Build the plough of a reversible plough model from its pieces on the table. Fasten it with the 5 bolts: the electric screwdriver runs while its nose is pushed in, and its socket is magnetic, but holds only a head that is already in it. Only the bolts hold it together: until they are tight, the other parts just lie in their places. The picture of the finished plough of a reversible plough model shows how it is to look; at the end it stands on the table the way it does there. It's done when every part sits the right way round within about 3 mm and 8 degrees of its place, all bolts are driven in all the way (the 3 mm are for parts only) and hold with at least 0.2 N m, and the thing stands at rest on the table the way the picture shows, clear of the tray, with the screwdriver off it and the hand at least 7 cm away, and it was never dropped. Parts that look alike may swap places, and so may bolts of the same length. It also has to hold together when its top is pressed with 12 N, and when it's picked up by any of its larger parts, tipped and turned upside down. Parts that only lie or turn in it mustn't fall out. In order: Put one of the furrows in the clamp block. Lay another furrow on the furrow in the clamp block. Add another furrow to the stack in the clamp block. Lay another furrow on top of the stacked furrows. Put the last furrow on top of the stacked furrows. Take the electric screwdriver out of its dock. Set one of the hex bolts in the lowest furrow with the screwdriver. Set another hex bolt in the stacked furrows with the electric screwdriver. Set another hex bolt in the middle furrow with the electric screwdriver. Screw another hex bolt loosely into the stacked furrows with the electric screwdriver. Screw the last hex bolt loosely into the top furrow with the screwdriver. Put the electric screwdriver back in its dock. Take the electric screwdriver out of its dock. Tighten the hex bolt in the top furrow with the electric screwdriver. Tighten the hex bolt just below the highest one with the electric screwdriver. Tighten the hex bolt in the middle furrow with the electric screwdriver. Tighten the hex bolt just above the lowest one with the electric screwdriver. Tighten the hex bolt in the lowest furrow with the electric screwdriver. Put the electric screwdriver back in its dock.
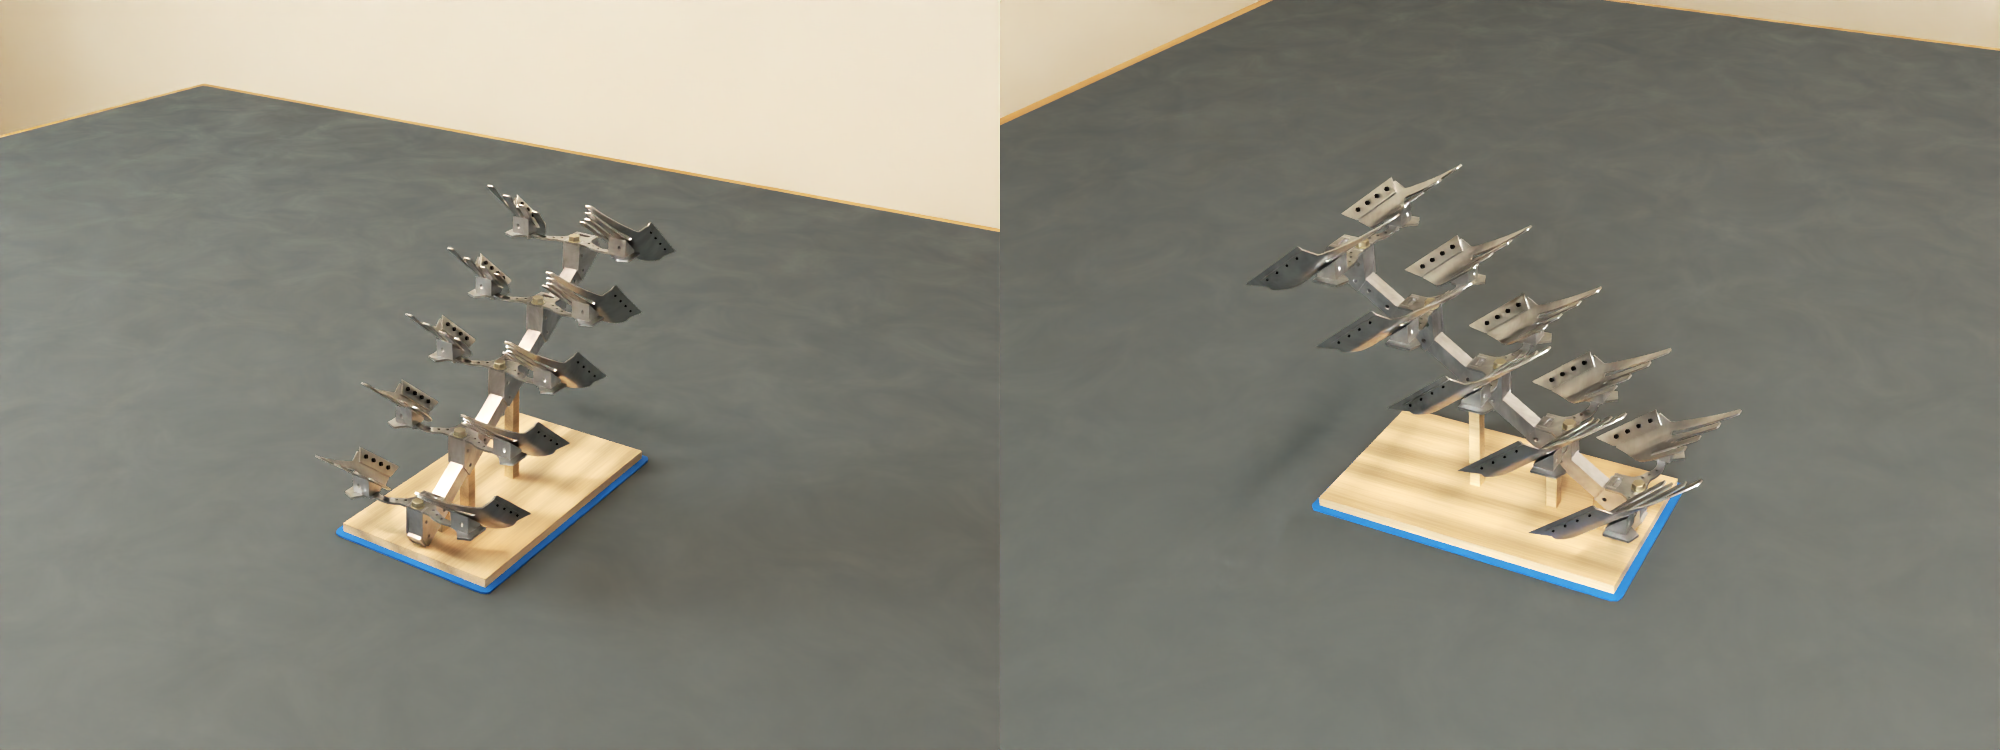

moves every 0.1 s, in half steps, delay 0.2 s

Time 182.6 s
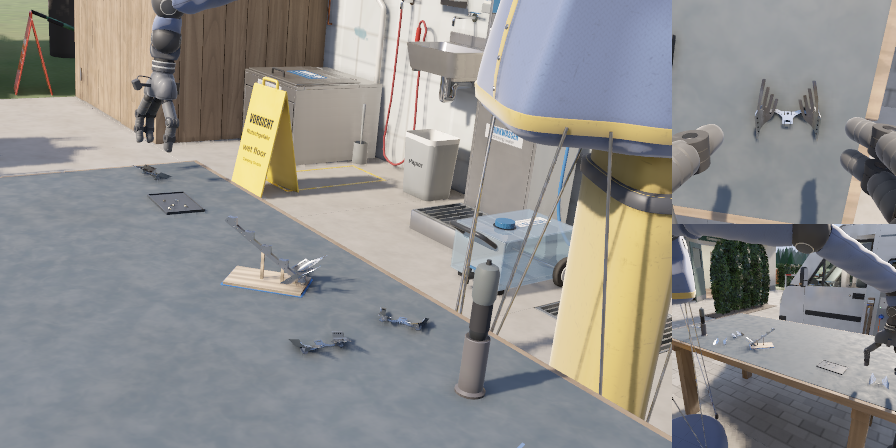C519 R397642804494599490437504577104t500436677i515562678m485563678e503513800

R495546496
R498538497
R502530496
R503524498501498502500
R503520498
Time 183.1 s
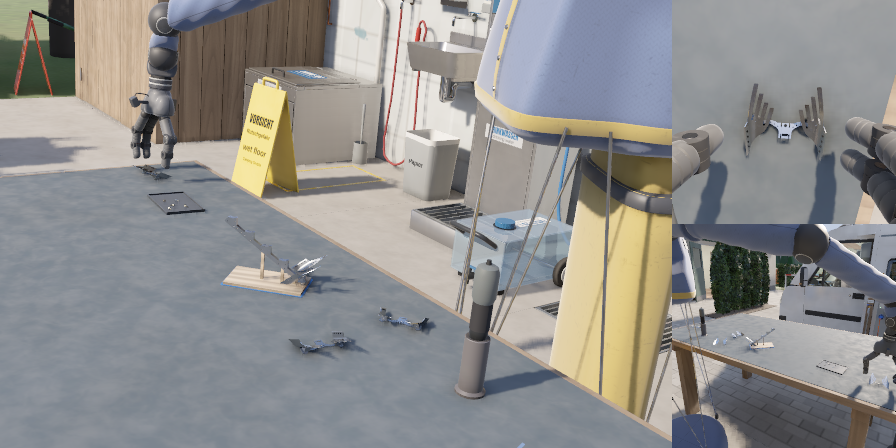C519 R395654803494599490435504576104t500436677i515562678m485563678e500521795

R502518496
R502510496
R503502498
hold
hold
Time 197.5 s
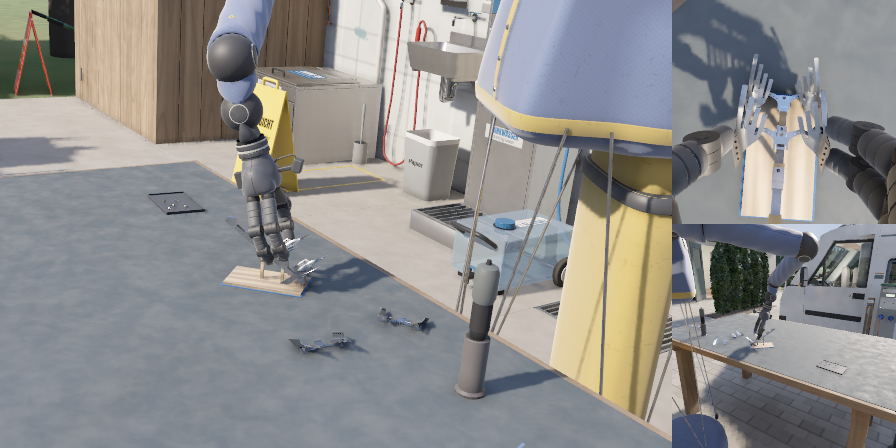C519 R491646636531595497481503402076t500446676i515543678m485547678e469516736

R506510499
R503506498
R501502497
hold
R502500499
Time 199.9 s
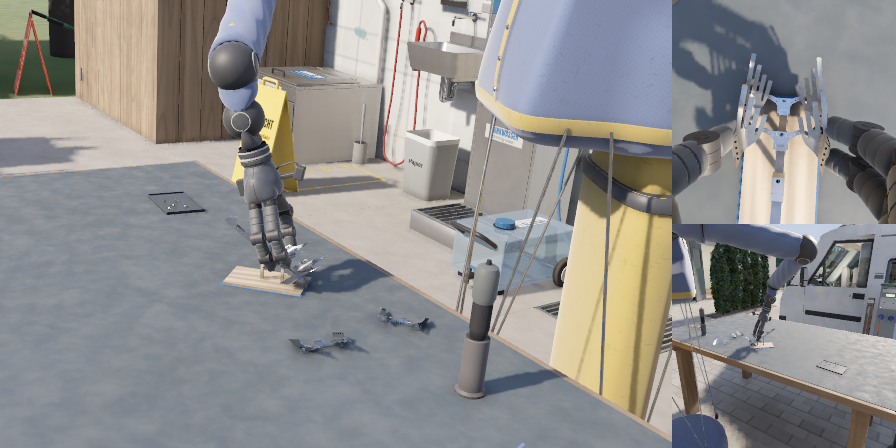C519 R491648636535594496481503402076t500446676i515543678m485547678e469519736

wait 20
Rt500518498i500486497m500485498
Rt500508499i500493499m500493499
Rt500499500i500501500m500501500
Rt500499500i500502500m500502500
Rt500498500i500503500m500503500
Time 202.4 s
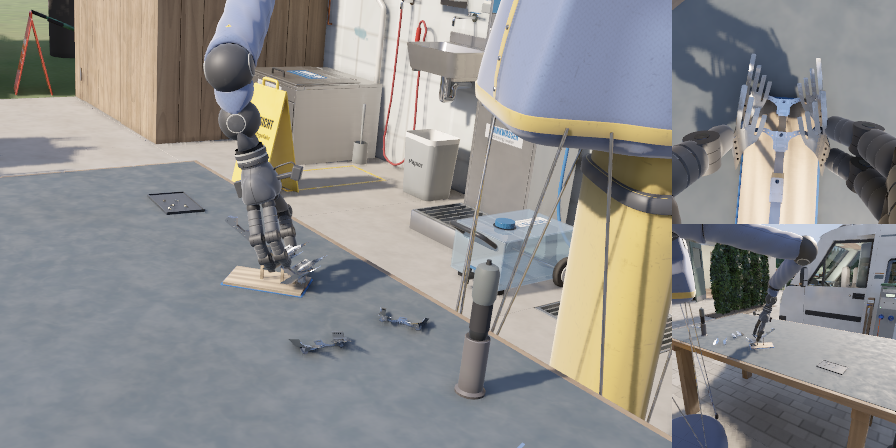C519 R491648636536593496481503402077t500445676i515544678m485547678e469520735

Rt500497500i500504500m500504500
Rt500491500i500514500m500511500
Rt500490500i500516500m500513500
Rt500495500
Rm500504500
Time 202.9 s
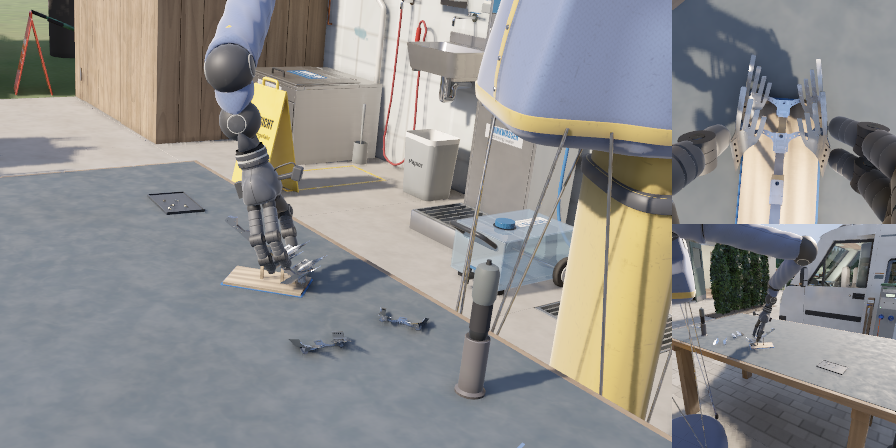C519 R492649636536593496481503402098t500436676i515557678m485558678e469520735

Rt500501500m500501500
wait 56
R502496499
R500484500e498486501
R497468499
R496452498
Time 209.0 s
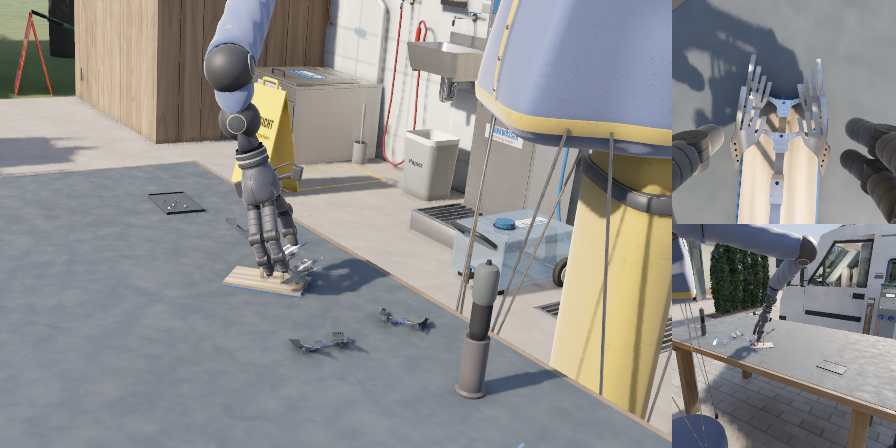C519 R492648636536593496481503402104t500436676i515562678m485562678e469518736

R499440498
R499424498e497452514
R499410498
R501398497
R501392497e501434513
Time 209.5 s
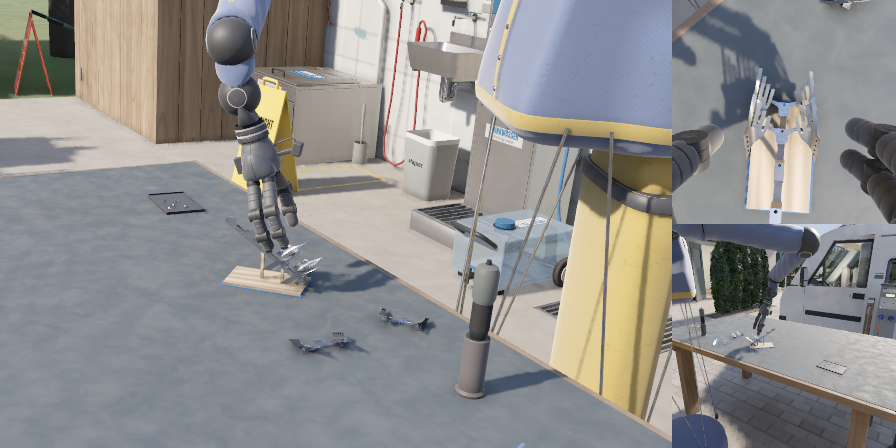C519 R490632636536593496481503402104t500436676i515562678m485562678e468507739

R501392497
R501394497e503432512
R503408498e505418504
R502418499e507410500
R501436497
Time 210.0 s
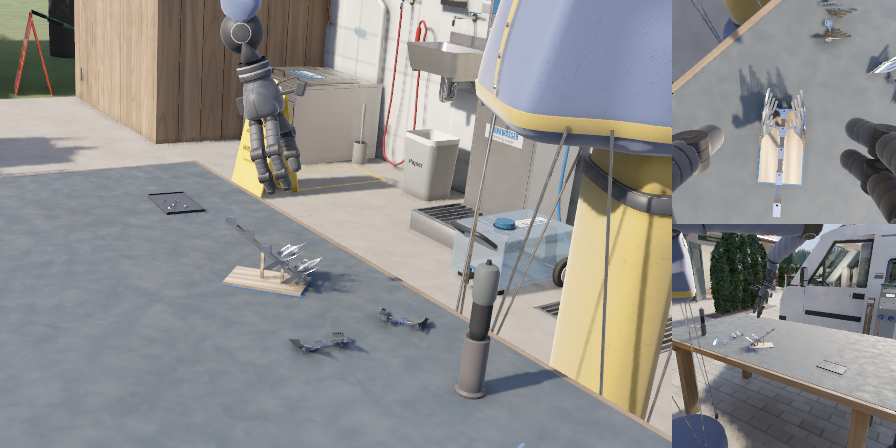C519 R490602636535593496481503402104t500436676i515562678m485562678e469487742

R503458498
R502476499
hold
hold
hold
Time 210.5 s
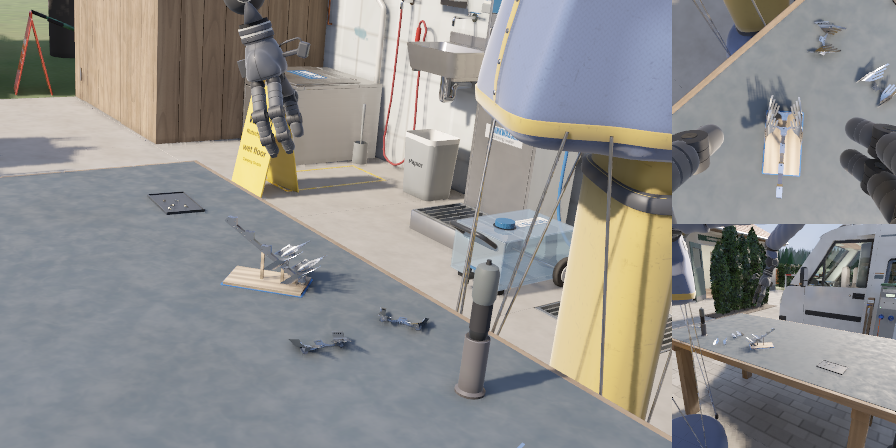C519 R490592636536593496481503402104t500436676i515562678m485562678e470478743

hold
hold
B499501502
B496503509
B490507520
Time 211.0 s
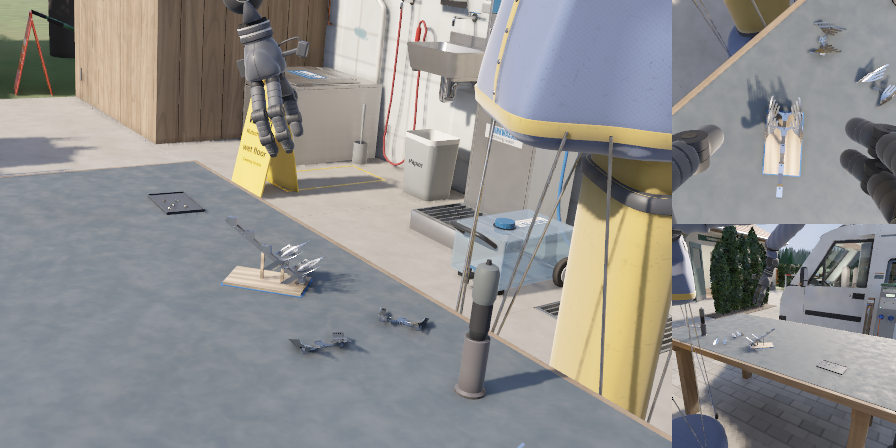C519 R490592635536593496482503402104t500436676i515562678m485562678e470478742

B484512532
B478516542
B473519552
B469522561
B465525567
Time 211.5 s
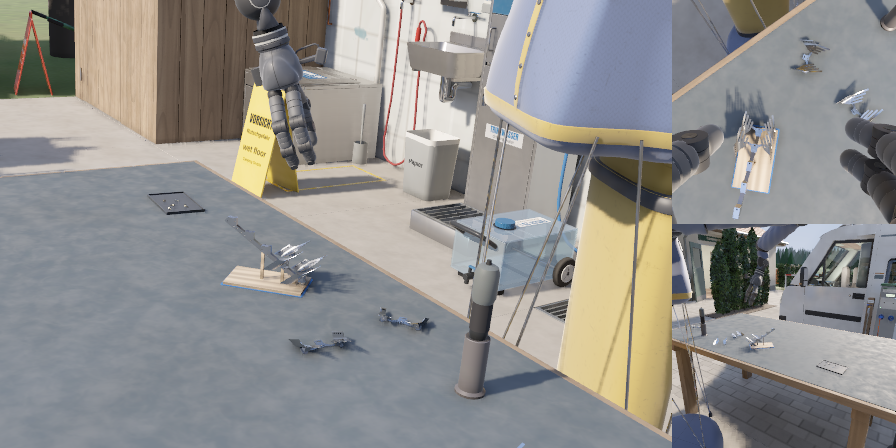C519 R506592607537593502497503400104t500436676i515562678m485562678e469478714

B462526572
B461527576
B460527577
B461527576
B462526574
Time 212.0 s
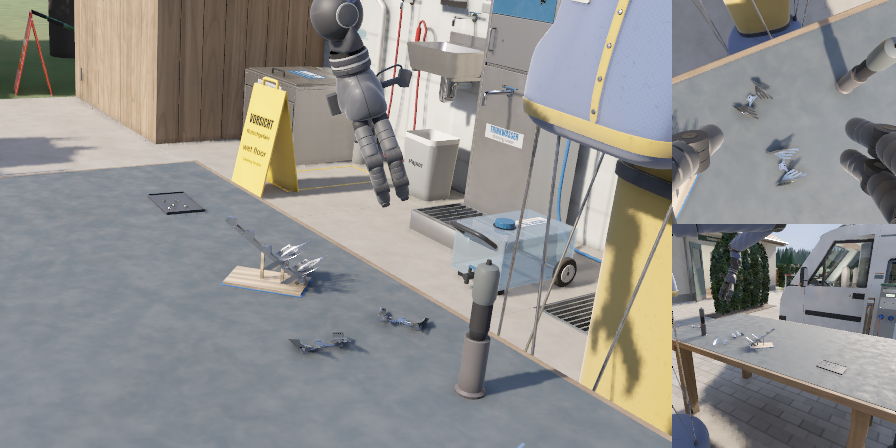C519 R539592568535593511522503403104t500436676i515562678m485562678e478478658

B465524568
B468522561
B472520553
B478516544
B484512533
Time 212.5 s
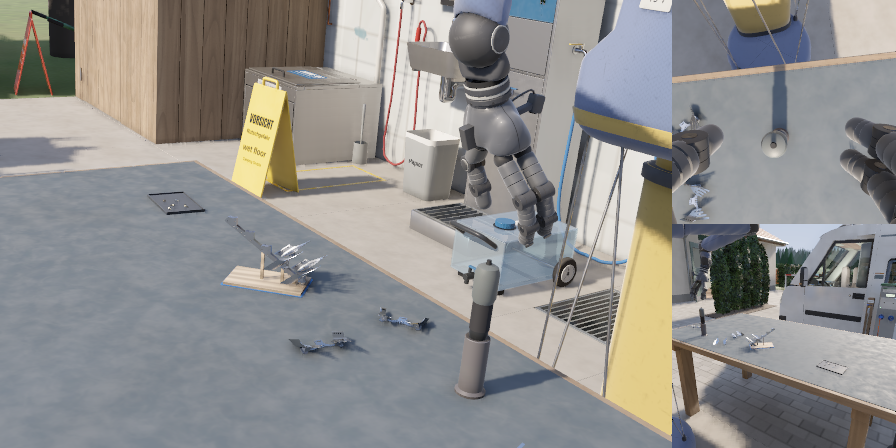C519 R581592539531593519545504411104t500436676i515562678m485562678e500478612

B489508521
B495504509
hold
hold
hold
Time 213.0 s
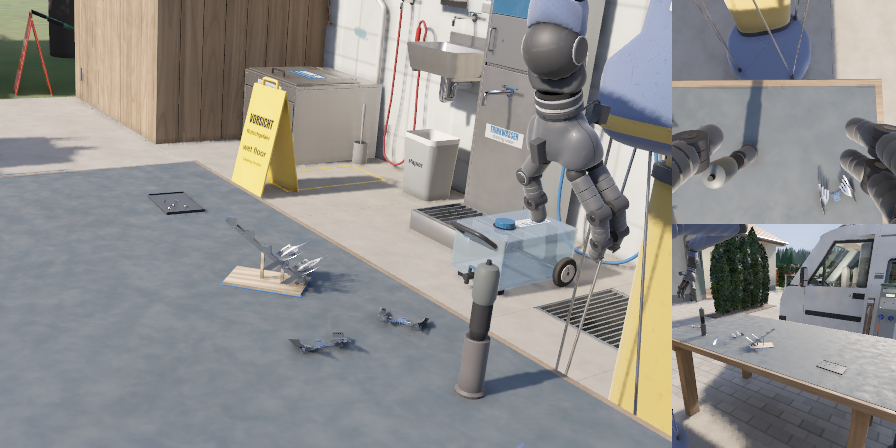C519 R594592533529593521551503414104t500436676i515562678m485562678e508478599

hold
hold
hold
hold
hold
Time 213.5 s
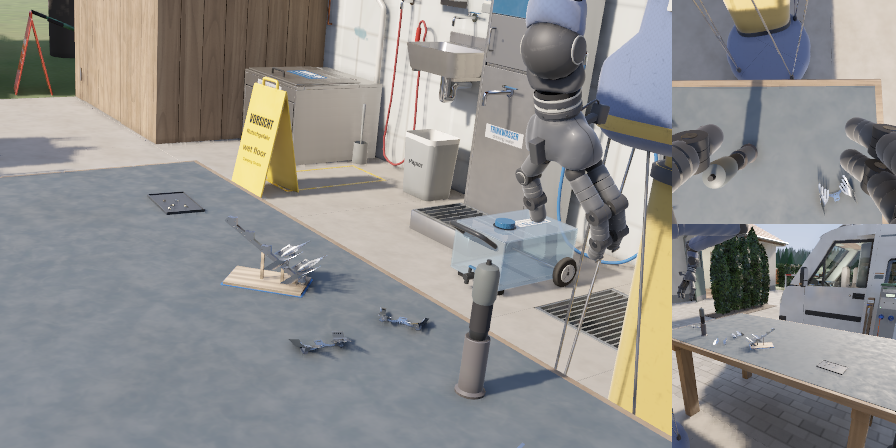C519 R594592533530593521551503414104t500436676i515562678m485562678e508478599

hold
hold
hold
hold
hold
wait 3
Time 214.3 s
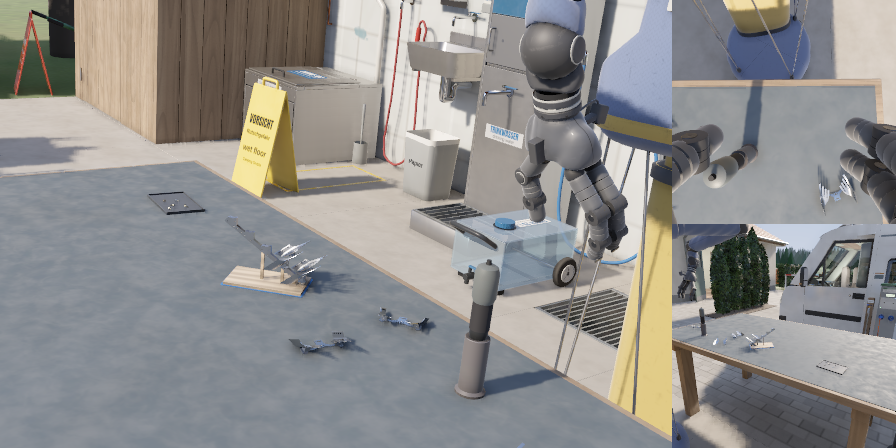C519 R593592533530593521551503414104t500436676i515562678m485562678e508478599

hold
R501500490498498501500
R497502476497494502500
R490506452494488506500
R483510429492484510500
R481512414488480512500e539482437
R478514406487476513500
R476518402488476514500
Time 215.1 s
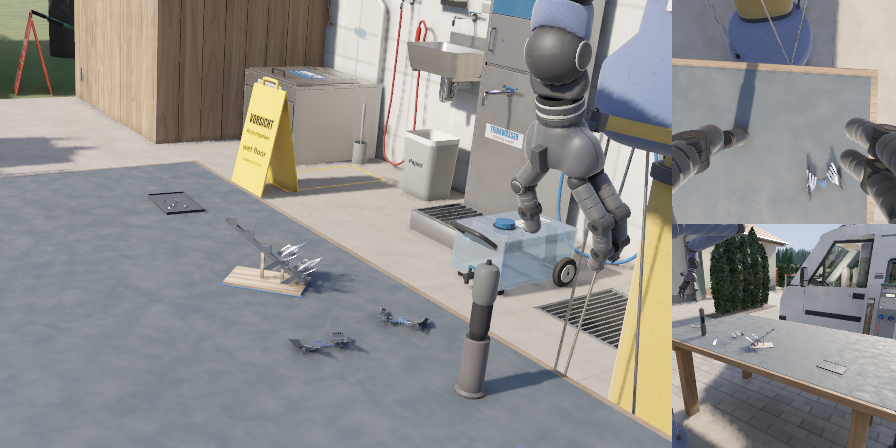C519 R590594521524595519560502420104t500436676i515562678m485562678e514475588

R474524403488476514500e554492430
R476536410489476513500
R478554417491478512500
R484574435492484510500
R489590455494488509500e530550456
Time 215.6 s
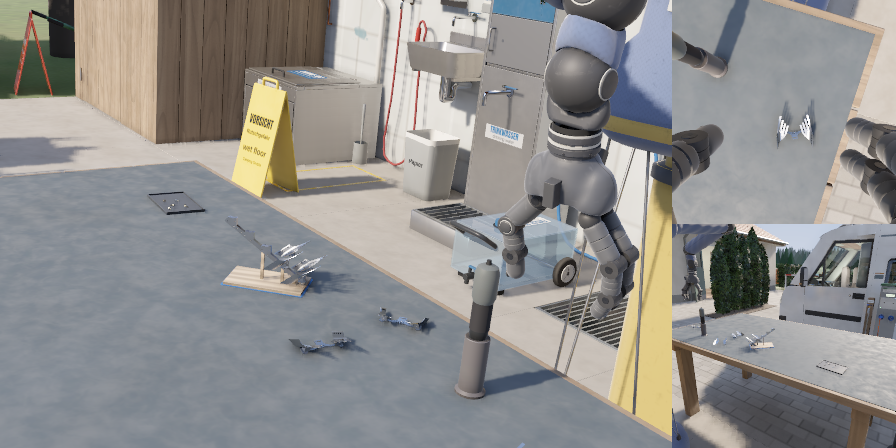C519 R581604493508599514577503437104t500436676i515562678m485562678e528475569

R494596475
R501600490496498505500
R502594499e510564485
R503578501
R502560503
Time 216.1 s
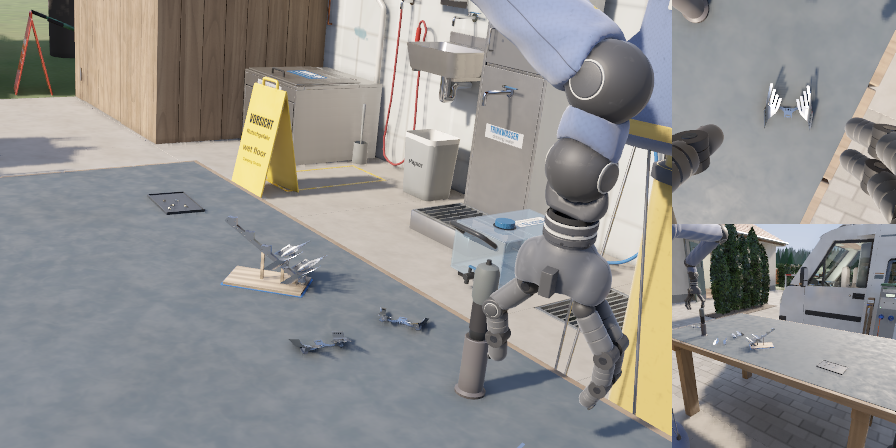C519 R579628486504599513581505441104t500436676i515562678m485562678e534491560

R503542501
R503524501
hold
hold
hold
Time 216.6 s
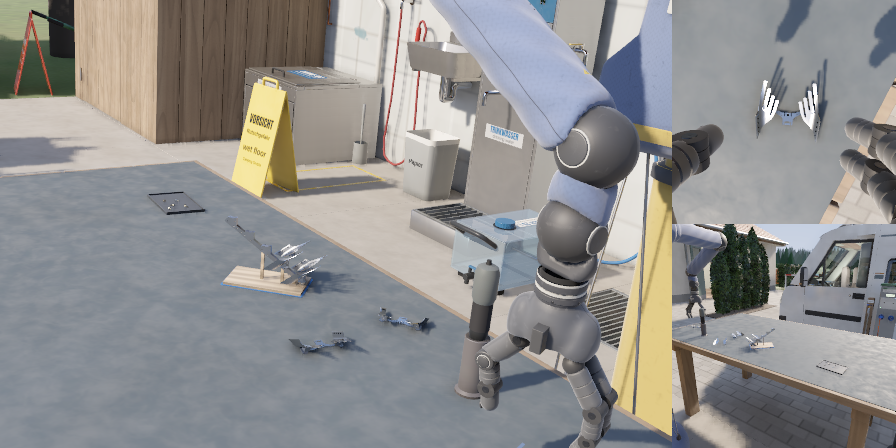C519 R579641486503599512581504441104t500436676i515562678m485562678e535498559

hold
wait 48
R503504501
R503516501
R504530500
R505542501e511530491
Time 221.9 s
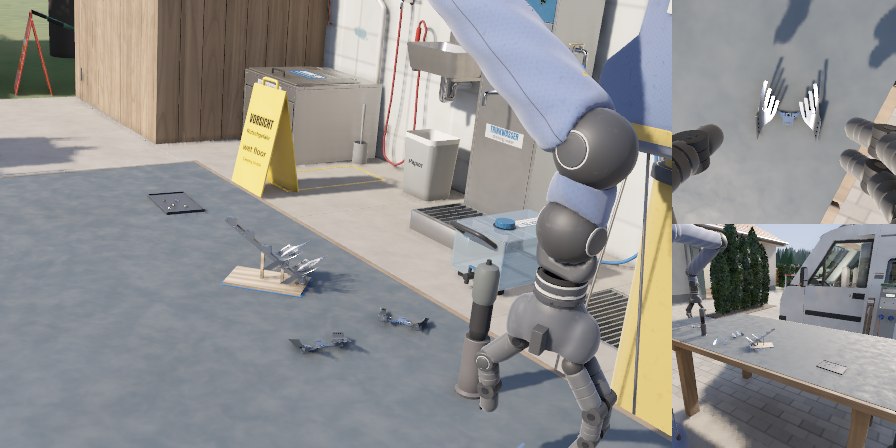C519 R579642486503599512581504441104t500436676i515562678m485562678e535500559

R505548501
R507544500499498498500
R507536500
R505528501498500501500
R504524502
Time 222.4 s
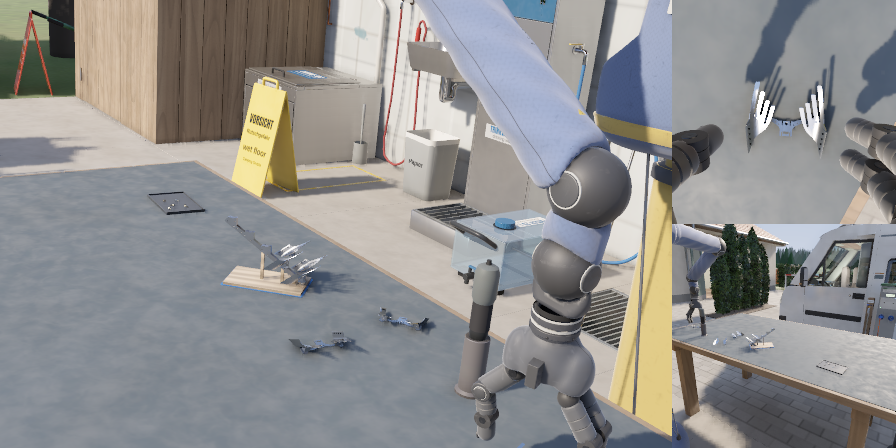C519 R580654486504599512581504442104t500436676i515562678m485562678e537508557

R503520501
R502514499
R502506499
R503500501
Rt500504500i500496500m500496500
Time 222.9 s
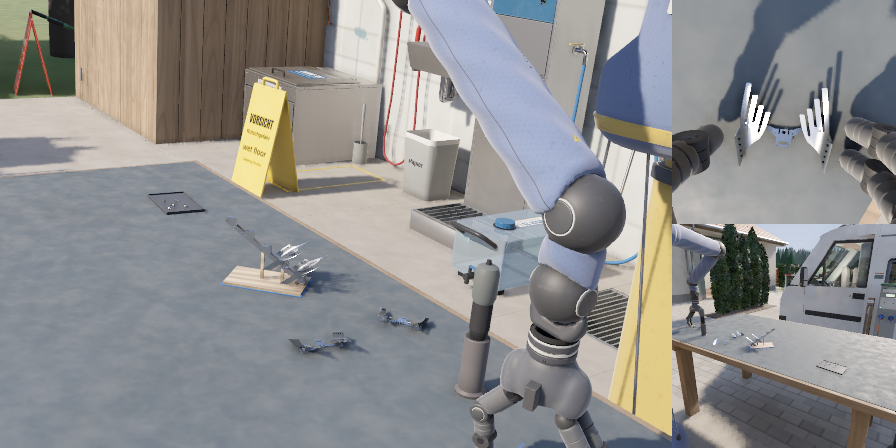C519 R580660486504599511581504442104t500436676i515562678m485562678e538512557

Rt500513500i500488500m500488500
Ri500487500m500487500
Ri500487500m500487500
Rt500504500i500495500m500495500
Rt500492500i500495500m500501500
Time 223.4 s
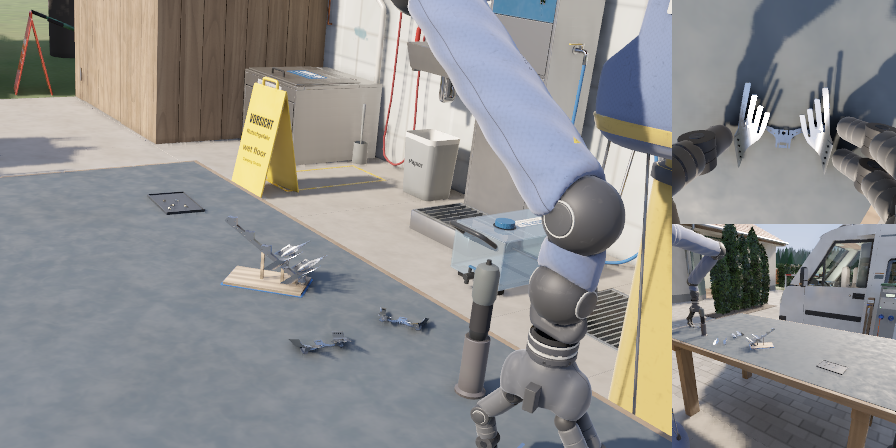C519 R580660486504599511581504442082t500447676i515551678m485552678e538512557

Rt500500501m500495500
Rt500510499i500491499m500489499
Rt500522498i500484498m500481498
Ri500484498
Rt500521498i500482498m500481498
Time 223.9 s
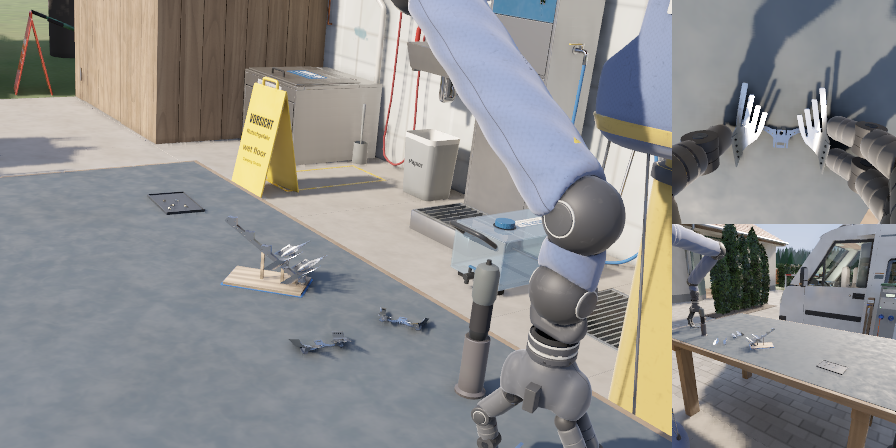C519 R580660486504599511581504442078t500446677i515545678m485548678e538512557

hold
hold
hold
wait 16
R502492499
R502478499
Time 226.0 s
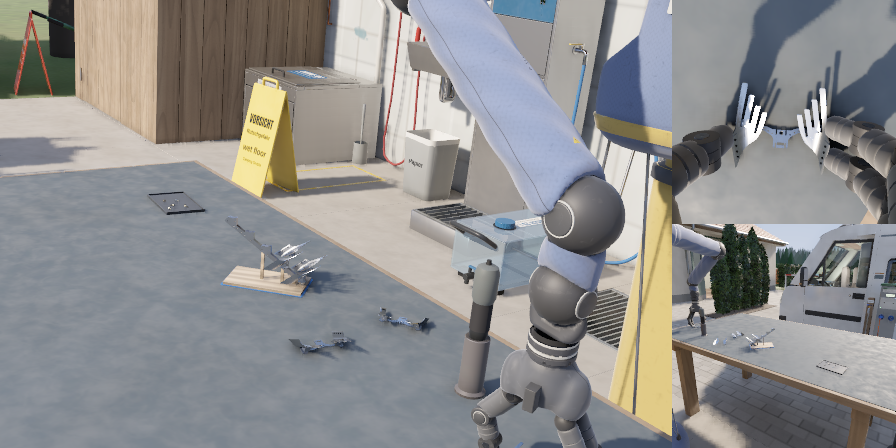C519 R580660486504599511581504442077t500446677i515544678m485547678e538512557

R503460501
R504448502
R503434501m500482497
R502418499e491446505
R502404499
